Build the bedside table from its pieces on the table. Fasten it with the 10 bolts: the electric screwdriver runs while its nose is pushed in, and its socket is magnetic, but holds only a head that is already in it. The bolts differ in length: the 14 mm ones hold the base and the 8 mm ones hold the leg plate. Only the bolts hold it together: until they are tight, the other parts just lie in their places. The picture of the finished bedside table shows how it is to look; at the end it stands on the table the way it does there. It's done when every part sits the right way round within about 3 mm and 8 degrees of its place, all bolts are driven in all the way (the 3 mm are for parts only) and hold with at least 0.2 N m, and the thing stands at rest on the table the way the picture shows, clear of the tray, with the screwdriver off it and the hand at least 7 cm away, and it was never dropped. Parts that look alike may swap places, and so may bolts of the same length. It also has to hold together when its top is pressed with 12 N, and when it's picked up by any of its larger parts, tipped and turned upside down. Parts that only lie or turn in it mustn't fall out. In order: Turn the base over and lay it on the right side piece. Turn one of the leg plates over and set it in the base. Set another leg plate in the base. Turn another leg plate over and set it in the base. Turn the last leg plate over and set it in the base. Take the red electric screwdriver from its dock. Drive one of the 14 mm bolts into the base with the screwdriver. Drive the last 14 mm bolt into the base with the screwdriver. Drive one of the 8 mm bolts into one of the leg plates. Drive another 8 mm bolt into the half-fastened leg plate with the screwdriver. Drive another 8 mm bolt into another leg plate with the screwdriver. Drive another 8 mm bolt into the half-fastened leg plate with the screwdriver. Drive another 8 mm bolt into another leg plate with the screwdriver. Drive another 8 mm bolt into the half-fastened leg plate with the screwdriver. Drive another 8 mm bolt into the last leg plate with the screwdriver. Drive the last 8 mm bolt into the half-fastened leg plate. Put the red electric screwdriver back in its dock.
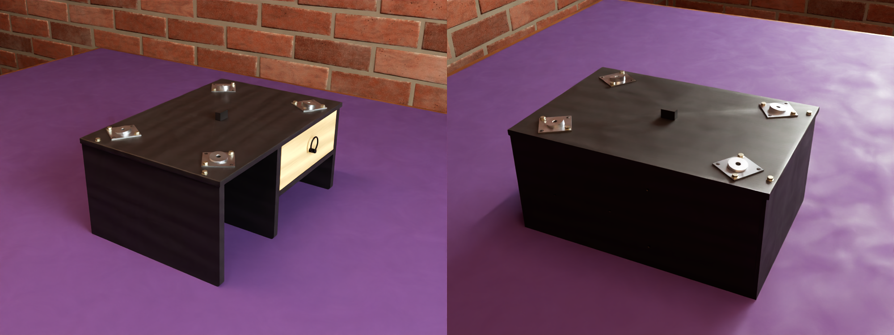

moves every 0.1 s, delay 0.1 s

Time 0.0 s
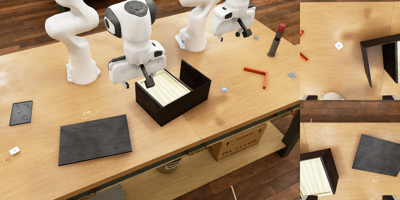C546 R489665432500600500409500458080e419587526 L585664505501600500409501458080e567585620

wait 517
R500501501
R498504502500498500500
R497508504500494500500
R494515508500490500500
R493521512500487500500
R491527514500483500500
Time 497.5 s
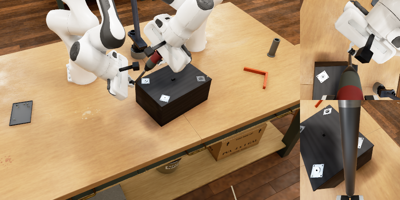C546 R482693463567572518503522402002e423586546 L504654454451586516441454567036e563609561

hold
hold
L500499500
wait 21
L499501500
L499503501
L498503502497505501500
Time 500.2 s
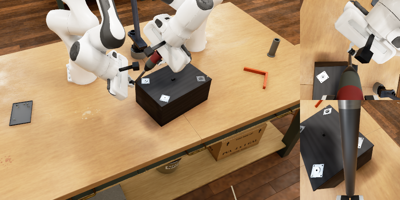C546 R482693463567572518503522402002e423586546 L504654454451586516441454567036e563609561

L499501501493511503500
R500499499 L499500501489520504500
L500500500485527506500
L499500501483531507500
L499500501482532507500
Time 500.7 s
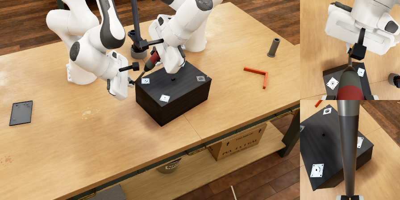C546 R482693462567572518504522402002e423586546 L504654455451585516470466589036e564608561

L499500501482532507500
L500500501482532507500
L501500500483532507500
L500500500482533507500
L500500500483531507500
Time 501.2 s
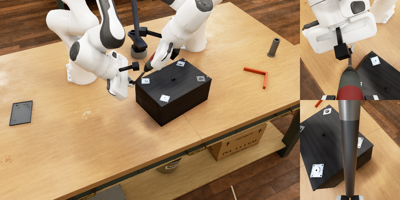C546 R482693462567572518503522402002e423586546 L503655455451585518530498595036e566609560

L500499501483529506500
R500499500500500500504 L500499501485526505500
L501500501488522505500
R501500500500500500490 L501500500491517504500
R500500500 L500501500493511503500
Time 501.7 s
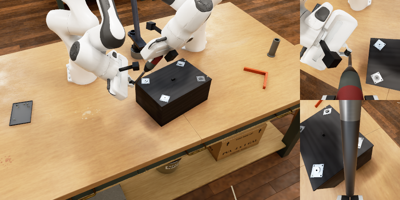C546 R482693462567572518503522402002e423586546 L504655455451585519571527565036e569610559

R500500500500500500504 L499500500496506501500
hold
L500500500
hold
R500499500
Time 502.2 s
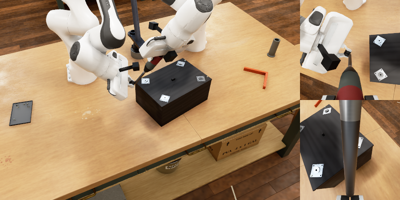C546 R482693462567572518503522402002e423586546 L504655455451585519575529560036e569610559

hold
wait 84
R500500500500500499514
R500500500500500499511
hold
hold
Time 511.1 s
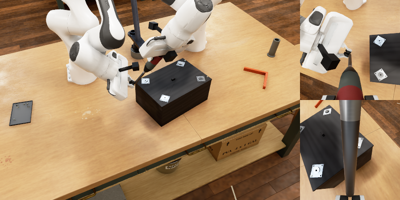C546 R482693462568571518504522402014e423586546 L503655455451585519574529560036e569610559

hold
R499499500
R496498500
R489495498501502501500
R480493496503504502500
R474495494506508504500 L501497500
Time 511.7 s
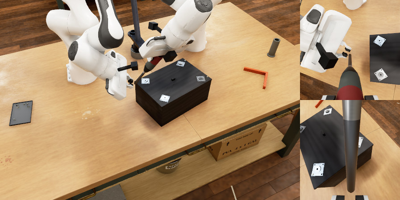C546 R479692462567572518501523403013e423586548 L503655455451585518574530560036e569610559

R472500494509512506500 L502495501501499499500
R474505494511514507500 L502496506501496497500
R476507494511514507500e504501498 L500499513502492494500
R476508494511514507500 L497502518503489491500
R477508494511514507500 L496504521503487489500
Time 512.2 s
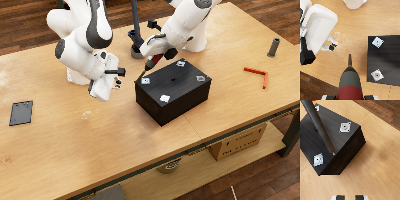C546 R465693459563576516477538410013e424586549 L504654459455588517571524567036e568605564

R477509493510515507500 L496505523502486488500
R477508493510515507495 L496504523502485488500
R477508493510515506500 L495505522502485488500
R477508492510515506500 L496505522501485488500
R477508492509515507500 L495505523501485489500
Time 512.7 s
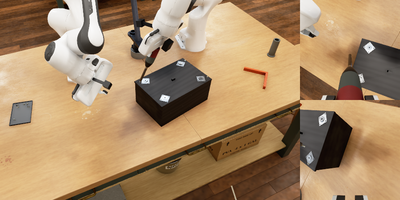C546 R454697456559579514452549427007e423586545 L502657469469594511555508583036e565598573

R477508491509515507500 L496504523500485490500
R477508492509515506500 L496505522500485490500
R475508491509515506500 L496503522499484490500
R476508492508515507500 L495504522499484489500
R476509492508516507500 L495505522498485490500
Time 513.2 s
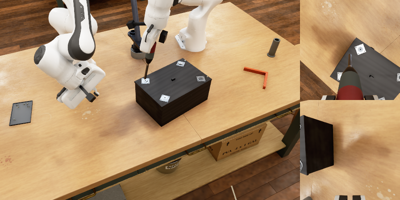C546 R441702451553584513428552455006e420586538 L499660482487599503527500596036e561592586

R475508493508516506500 L495510519499487492500
R474508494508516506500 L497515515499491494500
R473507495508516506500 L499516509500495496500
R473508496508517506500 L500510503
R472509496507517506500 L500504500
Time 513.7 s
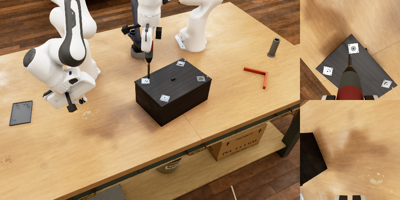C546 R427706448547588511413548487006e417585533 L498667489498600500509501600036e560590590

R472508497507516506500
R472507498507517505500
R473506498506517505500
R473507499506517506500
R472508499506517506500
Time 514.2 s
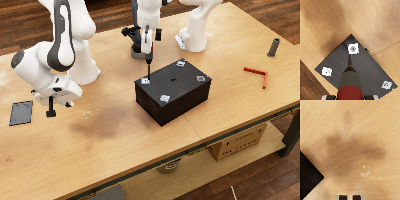C546 R414709446542590508410540517006e413586530 L498667489498600500509500600036e560590590

R471509500506517505500
R471508501506517505500
R471507502506517505500
R472507502505517505500
R473507503505518505500
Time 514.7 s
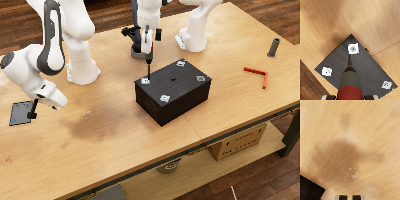C546 R398714446535593506419527552006e407586526 L498667489498600500509500600036e560590590

R473507504505518505500
R473507504504518505500
R474508504504518505500
R474509506504518505500
R475509507504518505500
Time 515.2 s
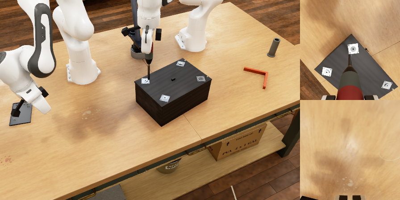C546 R384718448529596504439515578006e403587524 L498667489498600500509500600036e560590590

R476508508504518505500
R476507508503518505500
R476508508503518504500
R476508508503518504500
R476508508503518504500
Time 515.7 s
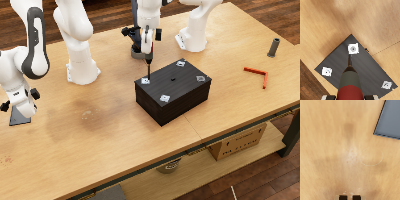C546 R372721452523597502464506593006e399587523 L498667489498600500509500600036e560590590

R477508508502518505500
R478508507502518504500
R477507506502518504500
R476508506501519504500e485503499
R476508505501519504500
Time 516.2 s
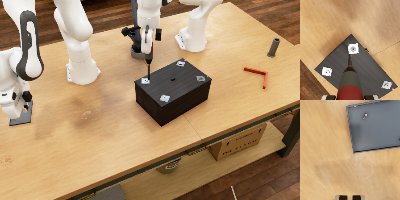C546 R360726456516599500497500600006e393589521 L498667489498600500509500600036e560590590

R477508504501518504500
R477507503501518504500
R477509503501519504500
R476511503501519504500
R480516503500516503500
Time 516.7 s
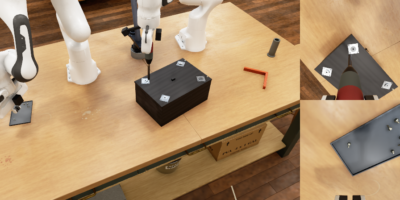C546 R348730458509600498531499595006e385591520 L498667489498600500509500600036e560590590

R486519502500512502500
R492517501500507502500
R497511500
R500505500
hold
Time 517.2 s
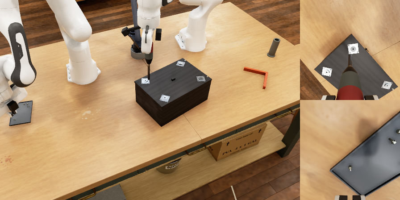C546 R341738459505600497549500587006e377595514 L498667489498600500509500600036e560590590

hold
R500500500
hold
hold
hold
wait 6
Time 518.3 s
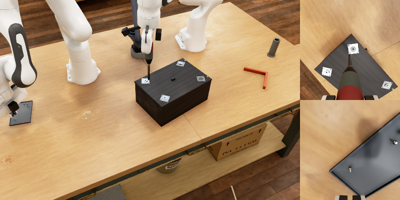C546 R341738459504600497548500588006e377596514 L498667489498600500509500600036e560590590

hold
hold
hold
hold
hold
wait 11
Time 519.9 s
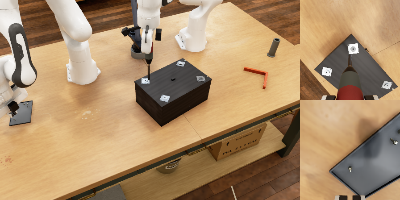C546 R341738459504600497548500588006e377596514 L498667489498600500509500600036e560590590

hold
hold
hold
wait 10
R500503500
R500510500500499499500
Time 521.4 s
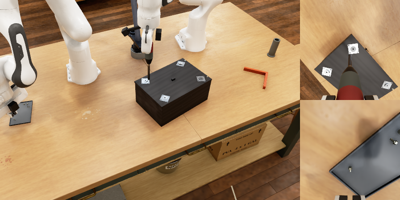C546 R341738459504600497548500588006e377596514 L498667489498600500509500600036e560590590

R499520500500497499500e491511483
R497524502500497500500e493514478
R497518503500498501500
R498508502
hold
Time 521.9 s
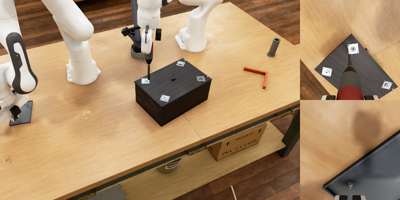C546 R340746460505600497545500589006e374600508 L498667489498600500510500600036e560590590

hold
hold
hold
hold
hold
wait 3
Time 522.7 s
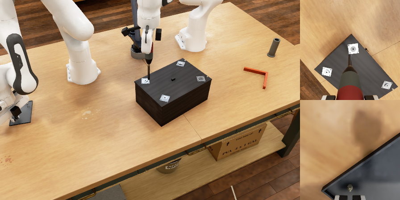C546 R340747459505600497545500589006e374601507 L498667489498600500509500600036e560590590

hold
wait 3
R499502500
R499503500
R500503500
R501502500
